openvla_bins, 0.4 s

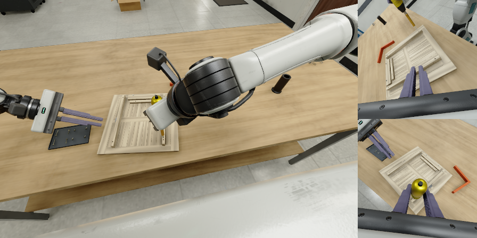R -60 -18 433, -40 10 91, 74 -55 38, 32. L -298 10 545, 76 23 61, -16 97 -16, 9. Base. Head -12 55. Camera 540, 0 -57 -82

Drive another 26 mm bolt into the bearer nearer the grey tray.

128 131 132 128 128 128 0 80 133 132 153 97 206 19 128 128 128 128 128
